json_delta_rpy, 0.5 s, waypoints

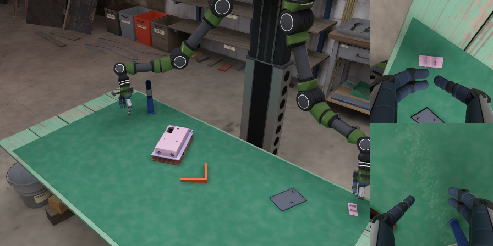R 541 -542 139, 7 -6 -100, -28 -96 3, 65, tips 0 -42 145, 12 41 146, -12 41 147. L 289 736 88, 0 0 -100, 90 43 0, 8, tips 0 13 130, 12 -12 131, -12 -12 131. Base. Camera 1633 961 1231, -61 -57 -55, -68 73 -1

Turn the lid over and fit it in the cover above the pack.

{"right": {"position": {"x": -7.9, "y": 2.7, "z": -6.3}, "rotation": {"roll": 3.4, "pitch": 3.7, "yaw": -4.0}, "thumb": {"thumb_x": 0.0, "thumb_y": -0.2, "thumb_z": 0.0}, "index": {"index_x": 0.0, "index_y": 0.9, "index_z": -0.1}, "middle": {"middle_x": 0.0, "middle_y": 0.7, "middle_z": -0.1}}, "left": {"position": {"x": -0.1, "y": 0.1, "z": 0.0}, "grip": 0.07, "index": {"index_x": 0.0, "index_y": -0.1, "index_z": 0.2}, "middle": {"middle_x": 0.0, "middle_y": -0.1, "middle_z": -0.1}}, "base": {"forward": 0.0, "left": 0.1, "turn_left": 0.0}}
